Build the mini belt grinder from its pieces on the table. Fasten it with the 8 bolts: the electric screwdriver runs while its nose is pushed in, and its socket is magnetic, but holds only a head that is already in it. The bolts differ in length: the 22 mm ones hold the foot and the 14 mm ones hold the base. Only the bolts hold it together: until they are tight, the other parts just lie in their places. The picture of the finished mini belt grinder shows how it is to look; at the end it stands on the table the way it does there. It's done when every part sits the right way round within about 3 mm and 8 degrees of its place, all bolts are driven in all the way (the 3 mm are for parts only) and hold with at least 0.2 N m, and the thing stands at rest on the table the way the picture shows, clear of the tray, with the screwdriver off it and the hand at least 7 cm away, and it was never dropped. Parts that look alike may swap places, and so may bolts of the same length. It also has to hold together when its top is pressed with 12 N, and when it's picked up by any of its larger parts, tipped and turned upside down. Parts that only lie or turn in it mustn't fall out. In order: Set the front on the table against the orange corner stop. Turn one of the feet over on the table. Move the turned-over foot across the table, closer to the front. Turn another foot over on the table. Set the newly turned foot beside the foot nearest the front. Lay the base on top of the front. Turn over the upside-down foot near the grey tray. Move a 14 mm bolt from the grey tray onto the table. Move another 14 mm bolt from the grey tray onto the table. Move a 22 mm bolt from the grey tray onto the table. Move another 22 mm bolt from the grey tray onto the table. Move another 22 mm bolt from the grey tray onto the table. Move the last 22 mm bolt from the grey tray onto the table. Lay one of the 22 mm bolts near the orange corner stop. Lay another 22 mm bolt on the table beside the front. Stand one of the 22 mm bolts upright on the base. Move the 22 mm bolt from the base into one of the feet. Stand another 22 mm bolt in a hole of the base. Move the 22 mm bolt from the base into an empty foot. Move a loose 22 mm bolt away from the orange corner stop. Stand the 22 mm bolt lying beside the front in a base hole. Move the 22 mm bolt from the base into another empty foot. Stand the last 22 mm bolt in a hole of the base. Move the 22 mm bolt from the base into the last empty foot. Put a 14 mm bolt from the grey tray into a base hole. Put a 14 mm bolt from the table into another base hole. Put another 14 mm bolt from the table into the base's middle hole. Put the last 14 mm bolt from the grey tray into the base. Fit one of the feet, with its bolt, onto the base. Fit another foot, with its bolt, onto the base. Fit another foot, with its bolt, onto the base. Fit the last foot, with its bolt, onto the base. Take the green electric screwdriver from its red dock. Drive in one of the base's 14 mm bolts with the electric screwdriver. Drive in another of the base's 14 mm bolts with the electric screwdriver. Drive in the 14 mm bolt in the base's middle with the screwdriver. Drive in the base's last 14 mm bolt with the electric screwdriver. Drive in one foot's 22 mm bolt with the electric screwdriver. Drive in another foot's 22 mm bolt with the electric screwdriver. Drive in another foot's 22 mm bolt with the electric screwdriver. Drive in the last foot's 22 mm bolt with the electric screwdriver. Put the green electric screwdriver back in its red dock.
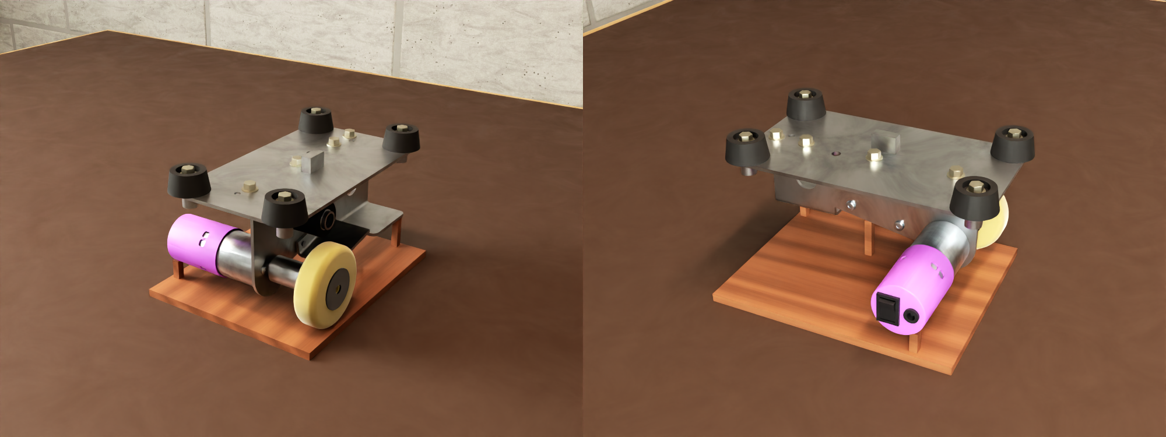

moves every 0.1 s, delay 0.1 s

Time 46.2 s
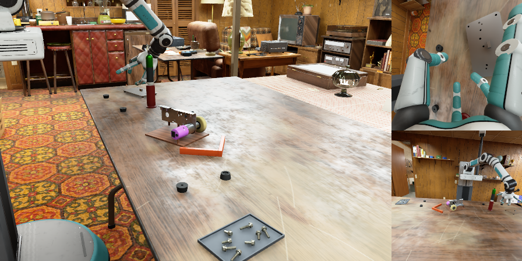C520 R424584662440577521569563464065t500459647i613463629m524533647r476533647l388463629e406473590

R446513499505488509500
R447512500505489509500
R453511499505490508500
R462509498505492507500
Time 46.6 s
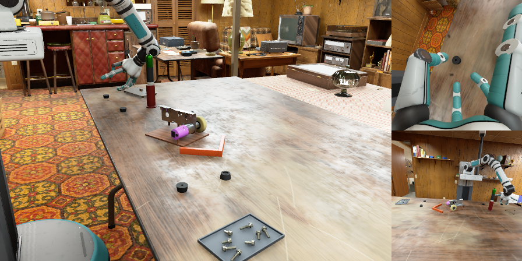C520 R398591662426566513564575483065t500459647i613463629m524533647r476533647l388463629e401477596

R472507498503494505500
R481505499502496503500
R491501499501498502500
R497499498501499501500
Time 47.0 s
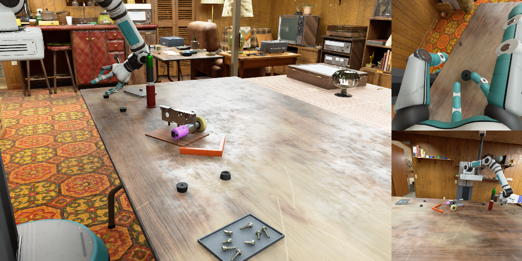C520 R385595662420560509559580493065t500459647i613463629m524533647r476533647l388463629e397481599

hold
hold
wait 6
R498502500
R497506502
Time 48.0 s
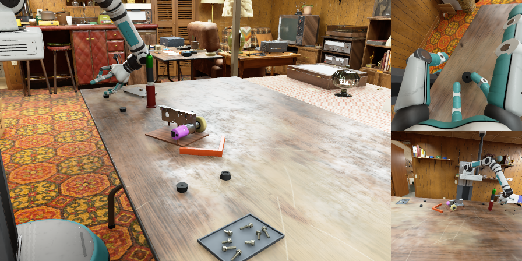C520 R385595661420559509559581494065t500459647i613463629m524533647r476533647l388463629e397481599

R496510502
R497510501
R498508499
R500505498
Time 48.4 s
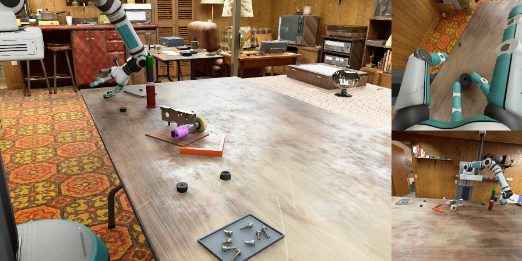C520 R384599662420559509559581494065t500459647i613463629m524533647r476533647l388463629e397485600

R500503499
R499503499
hold
R499500499
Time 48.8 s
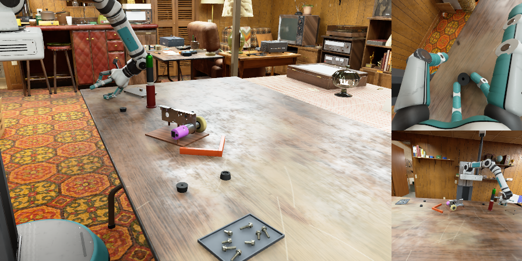C520 R384601662420559509558581494065t500459647i613463629m524532647r476533647l388463629e397487601

hold
R499500499m500501500
Rr500502500
Rt500503500m498498500r501499500
Rt500505500m496496500r503497500
Rt500505500
Rt500505500m497496500r503497500
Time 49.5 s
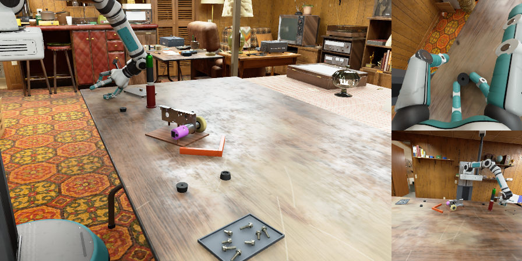C520 R383601662420559509559581494059t500463647i613463629m522530647r477530646l388463629e397487601

Rt500505500m497496500r503496500
Rt500501499m499499499r501499499
Rt500503498i499501501m497497498r502498499l502501502
Rt500506497i495502504m496495497r504496498l505502505
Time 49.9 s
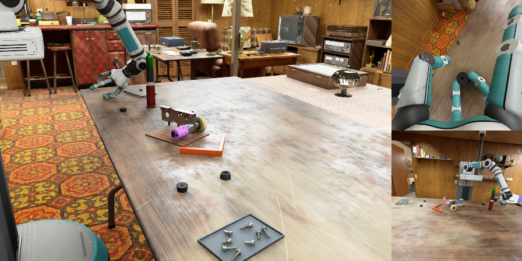C520 R383601662420559509559581494052t500467647i613463629m520527647r479528647l388463629e397487601

Rt500507498i492502507m495495498r505495498l506502505
Ri493502506m495495498r505495498l506502505
Rt500503499i495501504r505496498l506502505
Rt500503499i496501503m495497498r506497498l506502505
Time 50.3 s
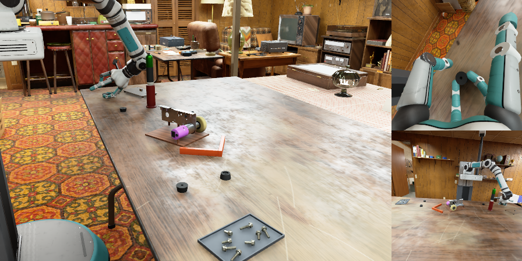C520 R383601662420559509559581494042t500474644i604466637m519522645r479524645l394466635e397487601

R499498499500500498500i497501502l506502504
R497497499499500492500t500501500i498501502m495498499l506502504
R495496499498500485500r505498499l506502504
R493496500497500478500i499501501l507502504
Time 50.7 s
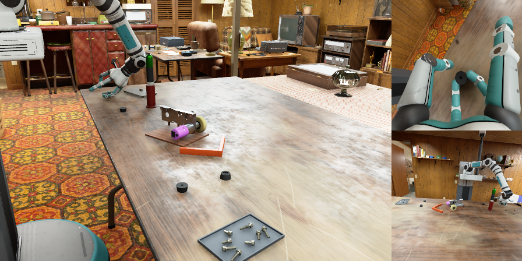C520 R383601662425565508565576493040t500476643i601467639m520521645r480523645l401468640e396484601

R492497500496500473500
R492499500496500471500t500493503i511496491m499505501r503503501l487496490
R492501499496500470500i511496491m499506502r503503502l485495489
R493503499496499470500m498506502r504503502l486495490
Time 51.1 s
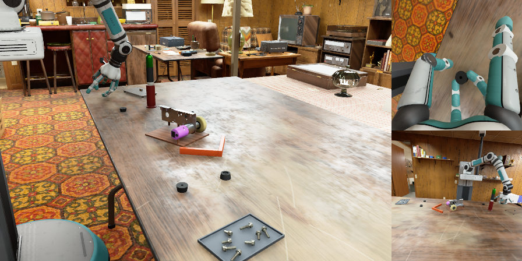C520 R381602662455589505589545489044t500472645i603467638m520523646r479524646l400468639e385467602

R494504500497499471500l492497493
R495504500497500473500m496502500l495498496
R495503499497500476500i504499497m496501499r504500499l497499497
R496503500498500480500m495500499r505499498
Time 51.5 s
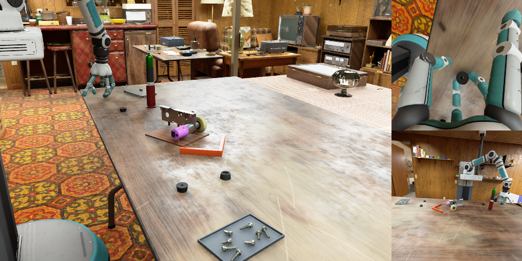C520 R380604662494600500599506489050t500469646i608465634m520527648r480526648l388463630e370458605

R497503500499500486500i504499496m495499499
R496503499499500492500i503499497m495498499l497499497
R495502498499500498500r505499499l496499496
R495502498500500501500m494497499
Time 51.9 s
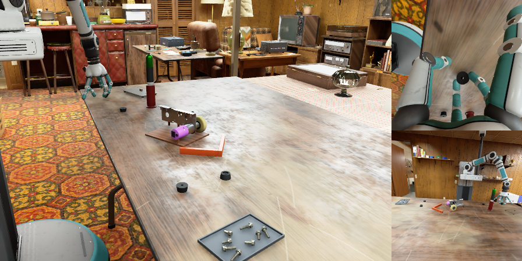C520 R378605663511599499599488489049t500469646i612464630m520528648r480526647l390464632e362458606

R495502498500500502500m494497498r506499498
R494502499500500503500m493497498l498499498
R494501500t500499500m495498498
R494500500501500502500t500496501m498502499r501503500l497499497
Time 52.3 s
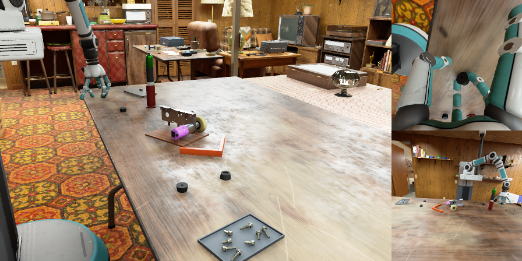C520 R376606663508600499599492489045t500469646i612464630m517525646r483525646l389464631e362459607

R493499499501500502500t500491500m502506499r497507500
R493499499500500503500t500486500m505510499r494511500
R494499500500500503500t500490500m504507500r495507500
R496498500t500499500m503502500r497501500
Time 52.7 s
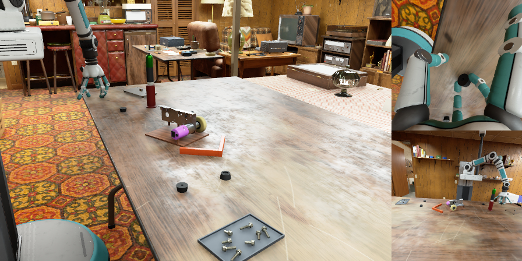C520 R373606663505600499599495489062t500458646i612464630m520532645r480533646l389464631e361459607

Rt500501500m504501501r497500500
Rt500499500m505502501r496501501
hold
hold
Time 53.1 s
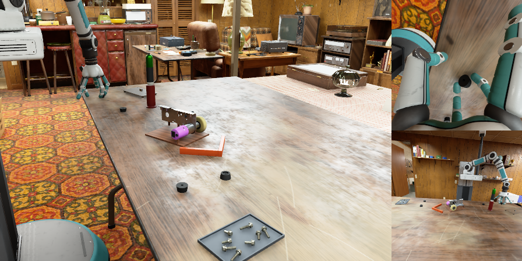C520 R373606663504600499599496489069t500457646i612464630m525534646r475534646l389464631e361459607

hold
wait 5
R500499499500500501500m499500500r501499500l498500498
R502498498501500505500
R505496496501500510500t500504499i499500501m498497499r503497499l499500499
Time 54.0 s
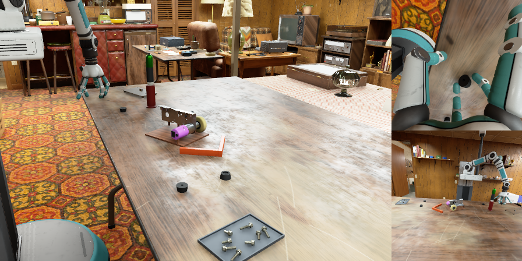C520 R373606663504600499599496489071t500456646i612464630m526535647r474535647l389464631e361459607

R508494496502500516500t500507498i495502505m496495498r504494498l501500501
R510493497503500522500t500509498i494502505m495493498r505493498l505501504
R510493498503500525500t500507499i494502505m496494499l506502505
R508494499504500526500t500497502i504499496m502502502r498503501l496499496
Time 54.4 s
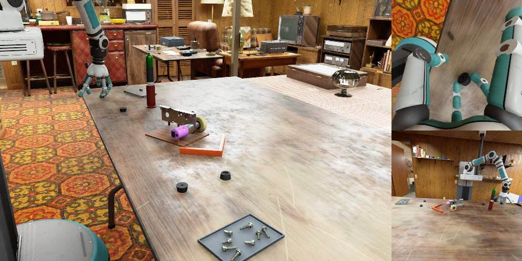C520 R375604662482598501598518489059t500462645i609465633m522531645r478530645l391465633e371459605

R506496499504500527500m503504502
R506496499504500527500i506498495
R506497499503500526500
R506497499503500526500
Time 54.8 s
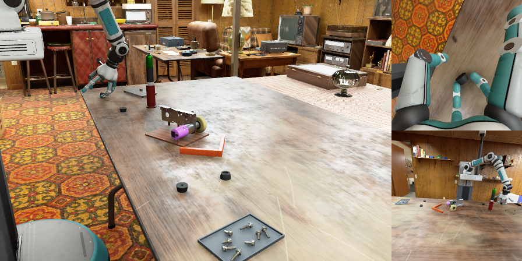C520 R377602662446584506583554491064t500460647i612464630m523532647r477532646l389464630e385468603

R506498498503501523500
R504499497503501518500
R501499498502500511500
R500499498
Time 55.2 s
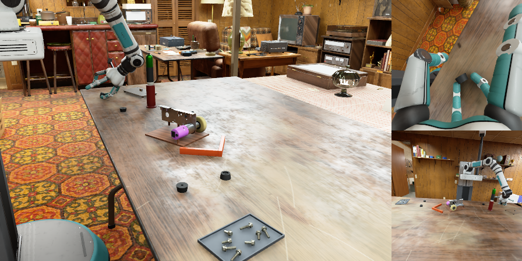C520 R379601662422562509561579493065t500459647i613463629m524533647r476533646l387464629e394483602

hold
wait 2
Rt500502500m499499500r500499500
Rt500505500m497496500r503497500
Rt500505500
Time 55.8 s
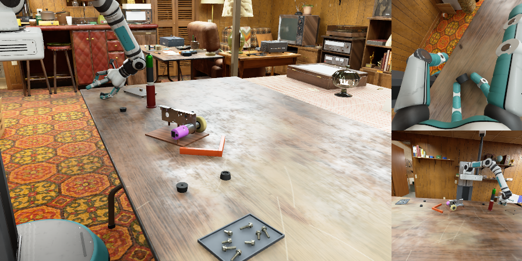C520 R379601662420559509558581494065t500460647i613463629m524533647r476533646l387464629e395485601

Rt500505500m497496500r503497500
Rt500505500m497496500r502496500
Rt500504500m497496500r502496500
Rr502496500
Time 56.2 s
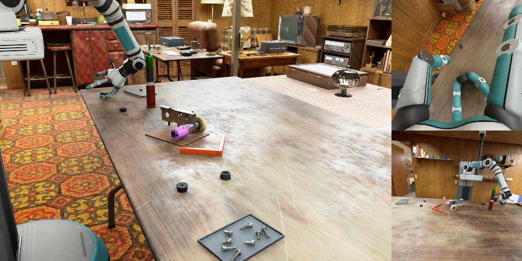C520 R379601662420559509558581494054t500466647i613463629m520528647r479529646l387464629e395485601

Rt500502499m499498499r501499499
Rt500505498i497501502m497497498r503498498l504501504
R498497499499500494500t500508497i494502506m495495497r504496498l506502505
R496495500498500487500i494502505l506502505
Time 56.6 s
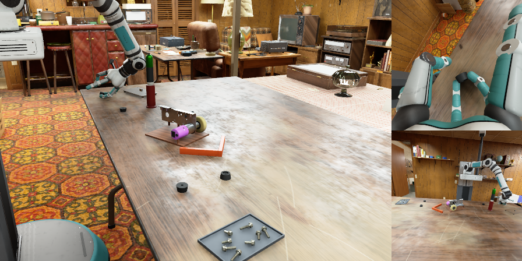C520 R379601662420559509558581494047t500470646i612464630m519525646r480526646l388464630e395485601

R493495500498500479500t500505498i494502505m495495498r505495498l506502505
R493498499497500474500t500494502i505498496m500503501r502501501l494498495
R492499499496500472500m500504502
R492501499496500471500t500493503m499505502r503503502
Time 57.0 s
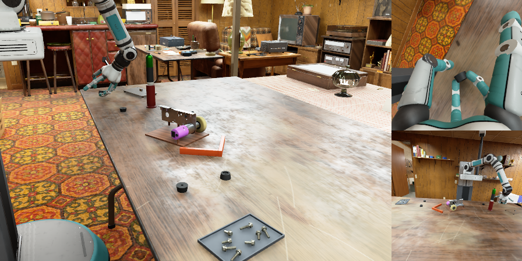C520 R378600662439579507578562491040t500476644i607466635m519522645r480523645l393465634e387470602

R492503500496500471500l498499498
R493504500496499471500
R494504500497499473500r504499500
R495504500497500476500m497500500r504499499
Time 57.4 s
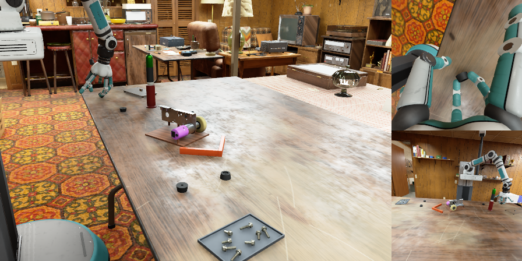C520 R376603662476597502597524489049t500469647i613463629m520526647r480527648l387463629e373459604

R496504500498500479500r504499499
R496504499498500483500m496499499
R497503499499500489500r503499499
R497503500500500497500r503499498
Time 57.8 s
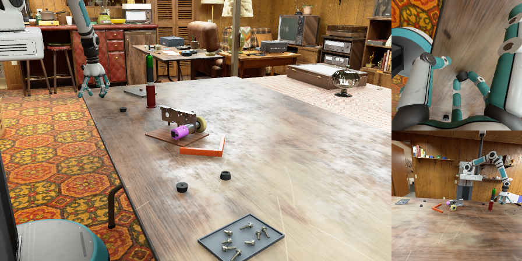C520 R375605663507600499599493489048t500469647i613463629m520527648r481526648l387463629e361458606

R496503499500500502500m495499498r504499498
R496503499500500505500m495498499
R496502499501500506500t500497500m497501499r502502499
R495500499501500505500t500493500m500505499r499506499
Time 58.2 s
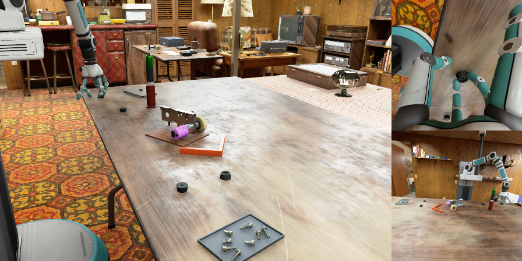C520 R373606663507600499599493489047t500469647i613463629m519526647r481525646l387463629e360459607

R494499499501500504500t500489500m503509498r497509499
R494499500500500503500m504509499r495510500
R495498500t500500499m501503499r498504500
Rt500499500m502501501r497501501
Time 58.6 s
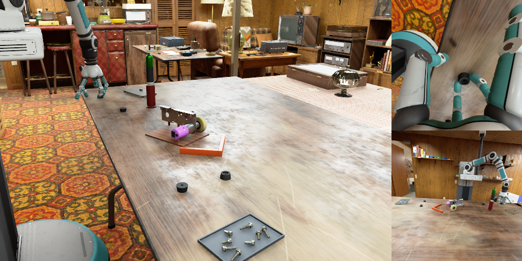C520 R371607663501600500599499489064t500459647i613463629m521533646r479533646l387463629e361459607

Rt500497500m503501501r497501501
Rm504501501
hold
hold
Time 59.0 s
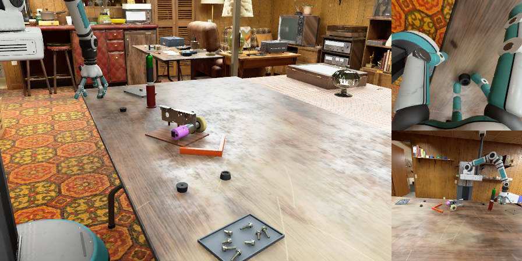C520 R370606663500600499599500489069t500458646i613463629m524535646r475535647l387463629e361459607

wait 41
R504499498
R510499497
R517498496
R520497496t500501500m499499500r500499500
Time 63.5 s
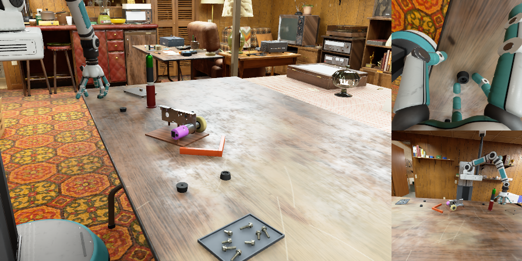C520 R373606663500600499599500489072t500456647i613463629m526535647r475536647l387463629e362459607

R515499497t500504500m497497500r502496500
R507501497t500508500m495494500r505493500
R502501498t500510500m494492500r506491500
R500500499t500505500m498497500r503497500
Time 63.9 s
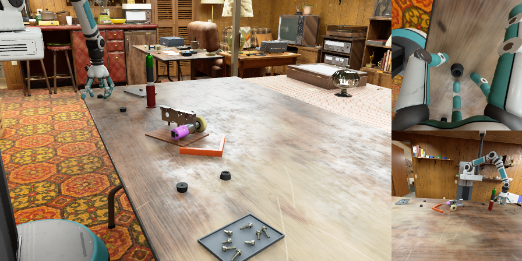C520 R379607662500600499599500489061t500462647i613463629m523531647r477531647l387463629e366459606

Rt500504499i498501502m498497499r502497499l501501501
Rt500504499i494502505m497496499r503496499l504501504
Rt500504499l505502505
Ri494502505r502497499l506502505
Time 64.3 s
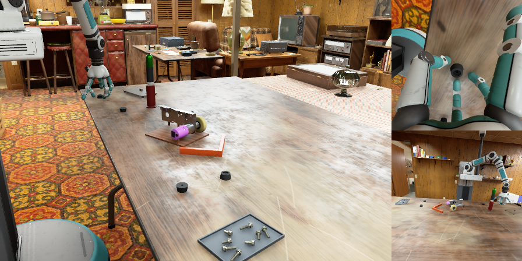C520 R379607662500600499599500489049t500468646i609464632m519526646r481526646l389464631e366459606

Rt500502499i494502505m499498499r501498499
Rt500502500i494502505m499498500l503501502
Rt500502500i494502504r501499500
Ri497501502l498499498
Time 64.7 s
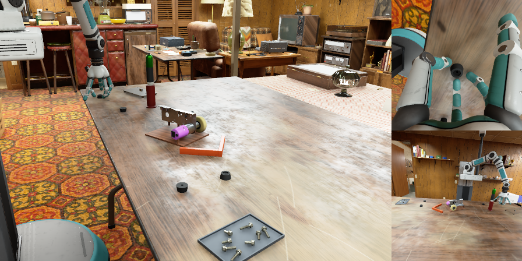C520 R379607662500600499599500489043t500471645i603467638m517524645r483524645l398467639e366459606

Rt500501500i498501501m499499500r501499500
Rt500501500i497501501r501498500l496499497
Rt500501500m499499500
Rt500502500l496499497
Rm499499500r501499500
Rm499499500r501499500
Rt500501500m499498500r501499500
Rt500501500r501499500
Rt500502500m499499500r501499500
Rm499499500r501499500
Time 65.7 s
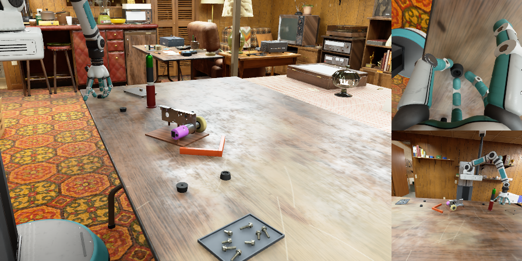C520 R379607662500600499599500489035t500475645i597469640m515520646r485521645l399467639e366459606

Rr501499500
Rt500501500m499499500r501498500
Rt500501500m499499500
Rt500501500m499499500
Rt500502500m499498500r501499500
Rr501499500
hold
Rt500501500m499499500r501499500
Rt500501500r501499500
Rt500502500m499499500r501499500
Rm499499499r501499499
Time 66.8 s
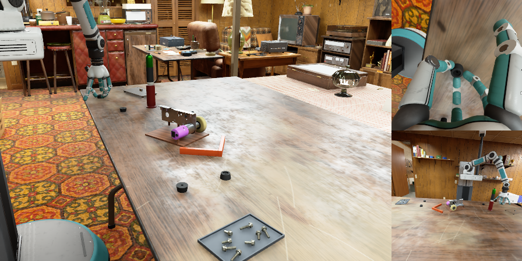C520 R379607662500600499599500489027t500479645i597469640m513517646r487517645l399467639e366459606

Rm499498499
Rt500501499r501498499
Rr501499500
Rm499499500
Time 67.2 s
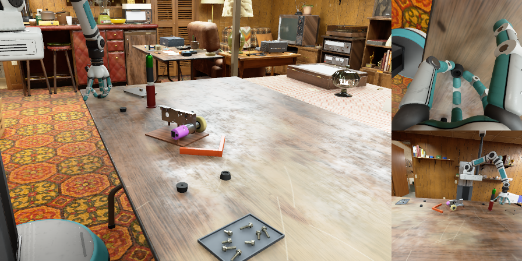C520 R379607662500600499599500489025t500480645i597469640m512517645r488516645l398467639e366459606

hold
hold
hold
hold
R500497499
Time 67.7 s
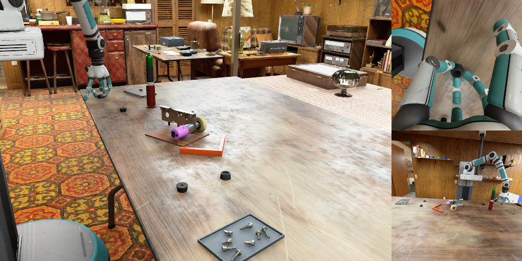C520 R379607662500600499599500489025t500480645i597469640m512517646r488516645l398467639e366459606

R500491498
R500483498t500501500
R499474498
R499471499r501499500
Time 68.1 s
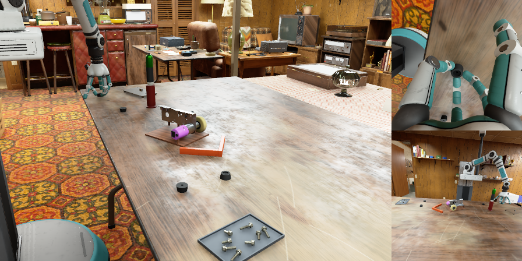C520 R379603662500600500599500489025t500480645i597469640m512517646r488516645l398467639e366457605

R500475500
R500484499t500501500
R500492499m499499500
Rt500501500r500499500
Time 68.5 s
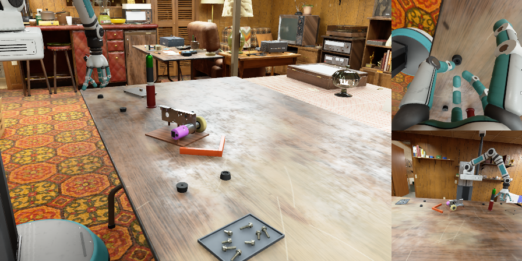C520 R379594662500600500599500489023t500481645i597469640m512516645r489515645l398467639e365450601

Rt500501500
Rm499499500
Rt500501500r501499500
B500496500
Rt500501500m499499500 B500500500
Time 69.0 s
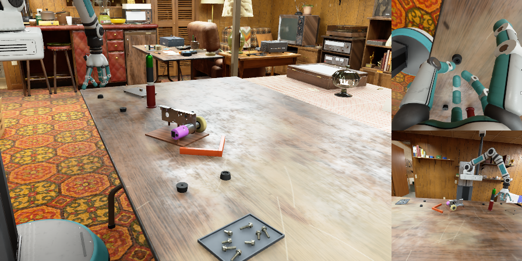C520 R379593662500600500599500489020t500482645i597469640m511515645r489514645l398467639e365449601

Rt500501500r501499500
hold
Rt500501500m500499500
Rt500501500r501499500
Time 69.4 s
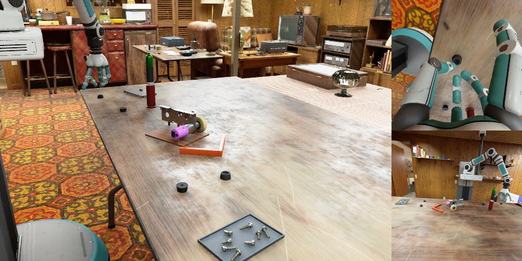C520 R379593662500600499599500489018t500483645i597469640m510514645r490513645l398467639e365450601

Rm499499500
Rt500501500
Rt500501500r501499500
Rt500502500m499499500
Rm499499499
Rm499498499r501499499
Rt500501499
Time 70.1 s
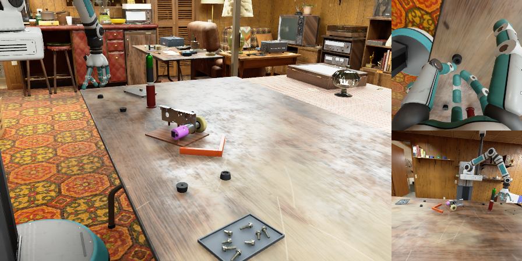C520 R379593662500600499599500489012t500486645i597469640m508512645r492512645l398467638e365449601

Rr501499500
Rr500499500
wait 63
Rt500499501i502499500m501501501r499501501l497499497
Rt500492502i508497496m504506502r496506502l493498495
Rt500486502i512496491m508511502r492511502
Rt500485501i510497492m509512501r491512501
Ri508498493
